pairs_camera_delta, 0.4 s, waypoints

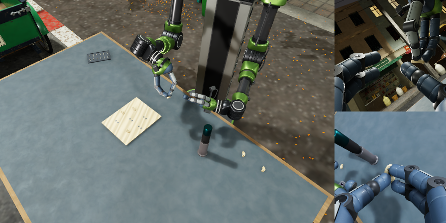R 3 -79 1024, 22 97 14, -95 18 27, 0, tips 0 -8 144, 12 8 146, -12 8 146. L 95 -61 1016, -82 -22 -53, -53 -7 84, 26, tips 0 22 146, 12 -21 147, -12 -21 146. Base. Camera 992, 0 -63 -78

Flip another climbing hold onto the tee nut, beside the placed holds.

R: position x=-10 y=+2 z=+9 rotation rx=-11.2 ry=-13.6 rz=+6.4 thumb thumb_x=+0 thumb_y=+6 thumb_z=-2 index index_x=+0 index_y=-5 index_z=-2 middle middle_x=+0 middle_y=-5 middle_z=-2 | L: grip=+1 thumb thumb_x=+0 thumb_y=+0 thumb_z=+0 index index_x=+0 index_y=+0 index_z=+0 middle middle_x=+0 middle_y=+0 middle_z=+0
